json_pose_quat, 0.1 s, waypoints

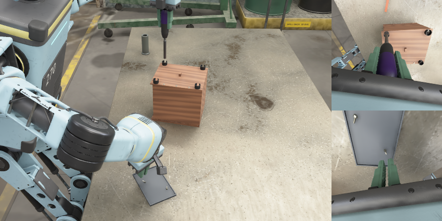R 389 -180 47, -18 17 -97, -67 -74 -1, 7. L 452 316 363, 0 0 -100, 89 -46 0, 30. Base. Camera 485 -937 881, -2 80 -60, 100 2 0
{"right": {"position": [0.389, -0.180, 0.047], "rotation": [0.047, -0.925, 0.358, 0.114], "gripper": 0.007}, "left": {"position": [0.452, 0.316, 0.363], "rotation": [0.001, 0.856, 0.518, -0.001], "gripper": 0.030}, "base": [0.000, 0.000, 0.000]}

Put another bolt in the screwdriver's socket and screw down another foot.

{"right": {"position": [0.388, -0.180, 0.039], "rotation": [0.046, -0.925, 0.359, 0.114], "gripper": 0.008}, "left": {"position": [0.452, 0.316, 0.364], "rotation": [0.002, 0.855, 0.518, -0.001], "gripper": 0.000}, "base": [-0.001, 0.000, 0.000]}
